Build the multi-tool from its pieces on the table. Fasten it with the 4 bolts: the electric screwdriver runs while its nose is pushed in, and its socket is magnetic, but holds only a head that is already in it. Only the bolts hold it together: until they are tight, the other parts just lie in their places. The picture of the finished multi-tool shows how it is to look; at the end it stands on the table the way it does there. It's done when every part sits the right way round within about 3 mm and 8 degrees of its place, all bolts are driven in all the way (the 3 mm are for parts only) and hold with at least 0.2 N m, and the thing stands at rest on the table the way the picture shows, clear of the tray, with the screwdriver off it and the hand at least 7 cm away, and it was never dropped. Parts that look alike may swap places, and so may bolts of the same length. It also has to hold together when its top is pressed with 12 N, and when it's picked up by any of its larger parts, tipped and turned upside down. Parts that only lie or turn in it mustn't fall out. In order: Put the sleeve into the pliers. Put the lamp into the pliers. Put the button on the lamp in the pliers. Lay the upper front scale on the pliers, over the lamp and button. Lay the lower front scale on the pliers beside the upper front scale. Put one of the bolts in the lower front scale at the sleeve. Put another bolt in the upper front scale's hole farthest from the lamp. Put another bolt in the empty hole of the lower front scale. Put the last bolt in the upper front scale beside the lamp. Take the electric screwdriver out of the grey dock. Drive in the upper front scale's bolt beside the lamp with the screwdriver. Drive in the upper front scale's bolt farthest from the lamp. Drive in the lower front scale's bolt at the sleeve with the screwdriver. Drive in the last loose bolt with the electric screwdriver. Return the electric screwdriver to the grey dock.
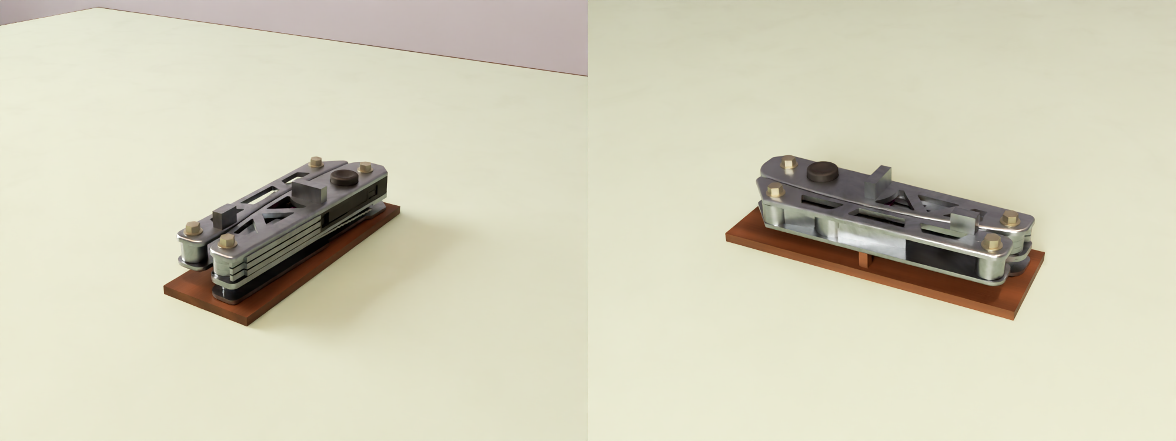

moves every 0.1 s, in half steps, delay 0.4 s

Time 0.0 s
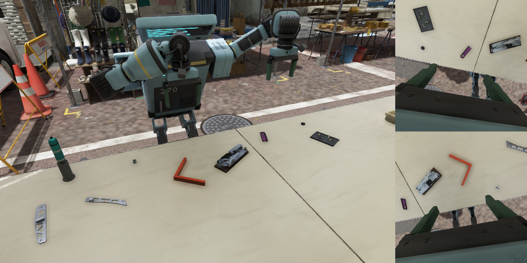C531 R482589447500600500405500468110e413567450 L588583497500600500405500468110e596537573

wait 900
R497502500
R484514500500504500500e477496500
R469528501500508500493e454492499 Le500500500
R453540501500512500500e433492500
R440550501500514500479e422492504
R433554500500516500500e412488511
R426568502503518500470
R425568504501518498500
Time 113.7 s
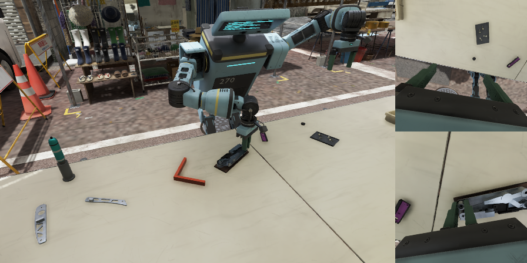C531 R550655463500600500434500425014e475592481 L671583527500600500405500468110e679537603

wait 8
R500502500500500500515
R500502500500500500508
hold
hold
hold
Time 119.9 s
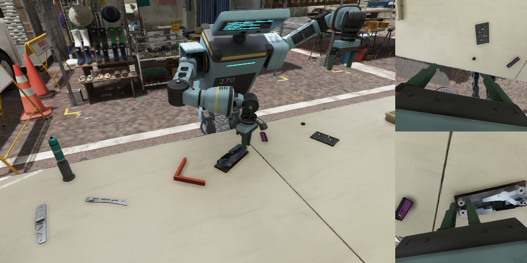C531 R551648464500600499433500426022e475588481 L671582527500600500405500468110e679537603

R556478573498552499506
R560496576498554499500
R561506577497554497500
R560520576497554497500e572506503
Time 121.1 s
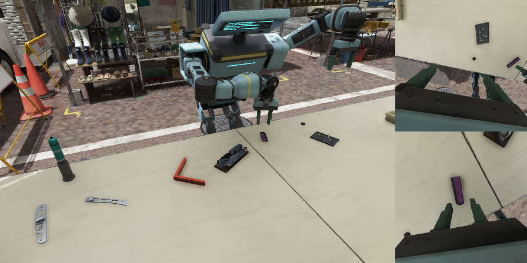C531 R580646502499600493400500507042e506590482 L671583527500600500405500468110e679537603

hold
hold
hold
hold
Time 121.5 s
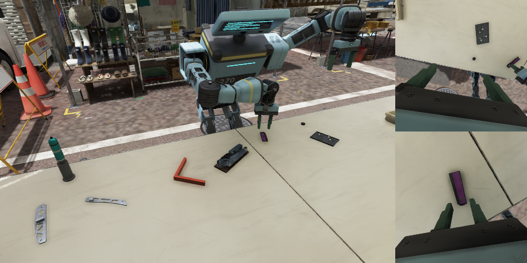C531 R581652503499600493401500510039e508593483 L671583527500600500405500468110e679537603

R498500499500502500500
hold
R500500500
hold
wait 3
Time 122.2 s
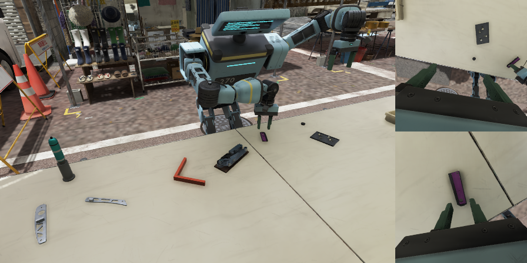C531 R581652503499600493401500511039e508593483 L671583527500600500405500468110e679537603

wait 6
R500500500500500500503
R500506503
R502514507500498500495
R501520508
R501522506e502506501
R501522506
R502522504501500498500
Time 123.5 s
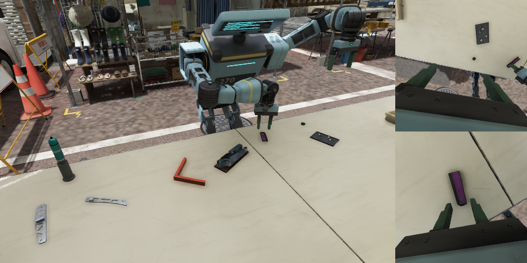C531 R581653503499600493401500511040e508594483 L671583527500600500405500468110e679537603

R502520501
R500516497
R501510498
R500506500
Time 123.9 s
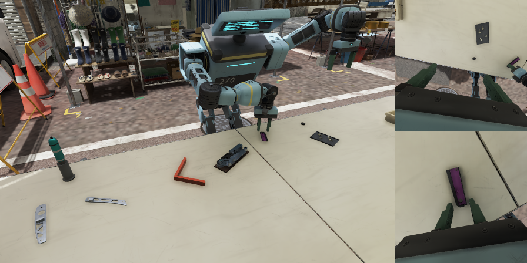C531 R581658505499600493400500510037e509596484 L671583527500600500405500468110e679537603

hold
hold
R501500498500500500462
hold
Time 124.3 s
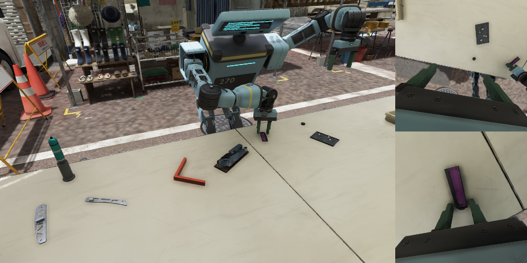C531 R581661504500600494400500510037e508598484 L671583527500600500405500468110e679537603

hold
hold
hold
hold
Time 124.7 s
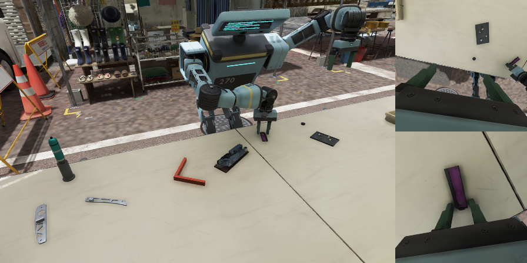C531 R581661504500600493400500510027e508598484 L671583527500600500405500468110e679537603

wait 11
R500486500
R498468499500498500500
R484460487500484500500
R468464472502466501500
R454470461502452501500e444468483
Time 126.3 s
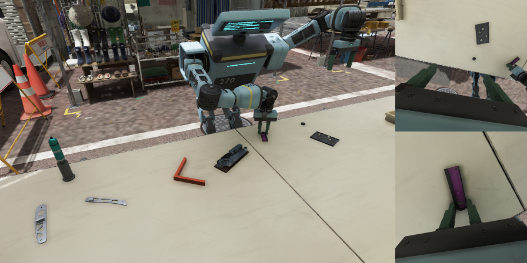C531 R581660504500600494400500510026e508597484 L671583527500600500405500468110e679537603

R448476453502442501500
R448482450502440501500
R448484450502440501500
R446488449502438501500
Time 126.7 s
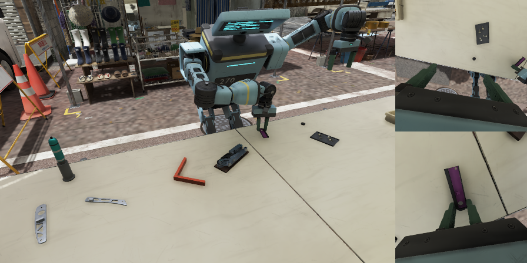C531 R575652499501600494401500487026e501591481 L671583527500600500405500468110e679537603

R447490447502438501500e439480500
R449492449500440503500
R448492450499440502500
R448494450499438502500
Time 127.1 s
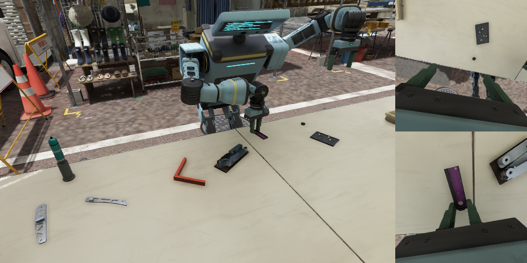C531 R564649488503600496417500444026e486588480 L671582527500600499405500468110e679537603

R445494451500438503500
R445494451500440503500
R446494452502438501500e454488512
R446496452499438502500
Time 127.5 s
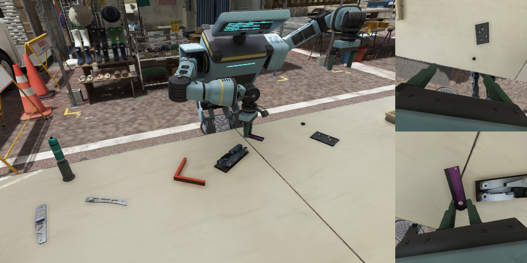C531 R552647477503600498451499413026e473585480 L671582527500600499405500468110e679537603

R446498452499438502500
R446502452500440503500
R446498449499440502500
R446500449499440502500
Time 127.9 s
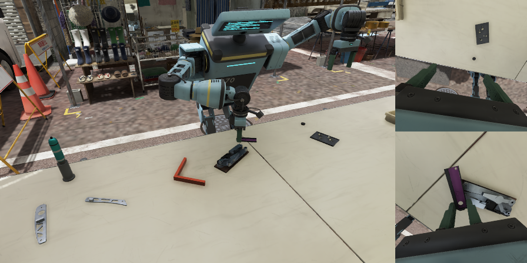C531 R540646467502600499496500400026e463583483 L671582527500600499405500468110e679536603

R448500450499440502500
R454502455499448502500e482494506
R463504463499458502500
R473506473499468502500
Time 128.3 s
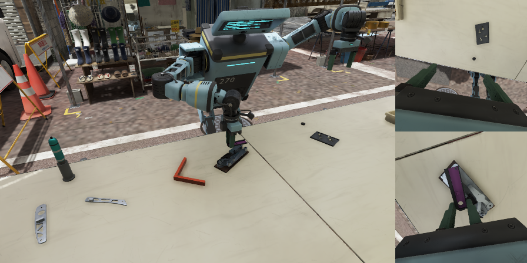C531 R528646456501600500541500409026e457583485 L671583527500600500405500468110e679537603

R481508482500478500500
R491508492500490500500
hold
hold
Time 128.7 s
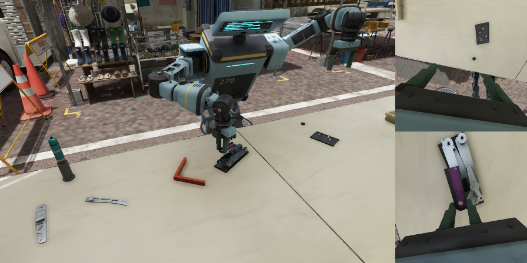C531 R519647448499600500568500427026e454583486 L671582527500600499405500468110e679537603

hold
hold
R500500500500498500500
hold
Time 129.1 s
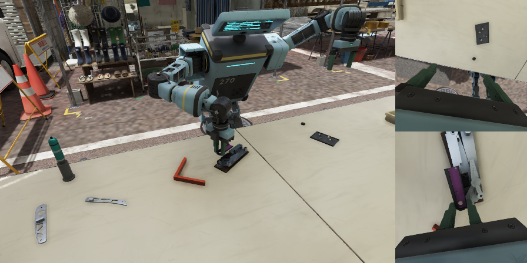C531 R518648447499600500571500430026e453583487 L671583527500600499405500468110e679537603

hold
hold
hold
hold
hold
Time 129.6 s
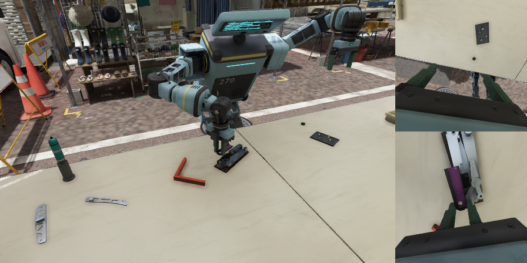C531 R518648447499600500572500431026e453583487 L671583527500600500405500468110e679537603

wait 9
R500500497
R499502494503500497500
R501504493504500495500
R502504491505500494500
R500502490505500494500
R499504492505500497500
R499504492505500497500
R500504490504500495500
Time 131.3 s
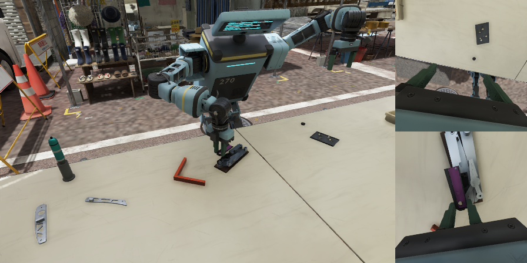C531 R518648446502600502572500431026e454584487 L671583527500600500405500468110e679537603

R500504490504500495500
R499504492504500495500
R499502492504500495500
R500504490505500497500
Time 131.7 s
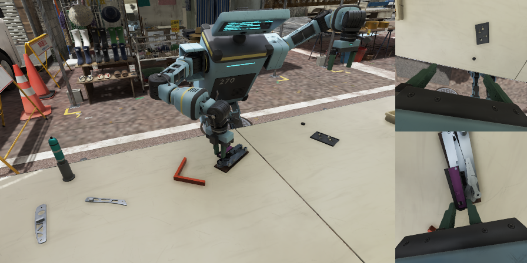C531 R518649444505600506572500430026e454585486 L671583527500600500405500468110e679537603

R501506493505500497500
R501510496
R500510497501500498500
R498512499501500498500
